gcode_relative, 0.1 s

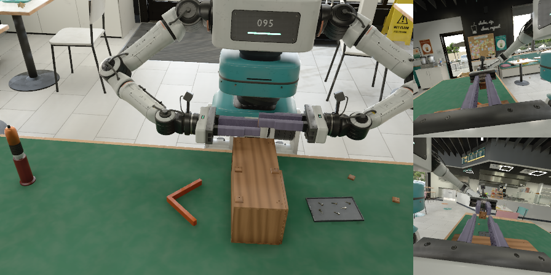R 385 -10 237, 0 100 0, 100 0 0, 34. L 385 7 264, 0 -100 0, -100 0 0, 20. Base. Camera 1275 -68 813, -82 -8 -57, -10 99 1

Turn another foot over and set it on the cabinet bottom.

T1 G91 G1 X-0.5 Y-5.1 Z0.0
T2 G91 G1 X-0.3 Y3.0 Z0.0 A0.0 B0.0 C0.0 S10.1
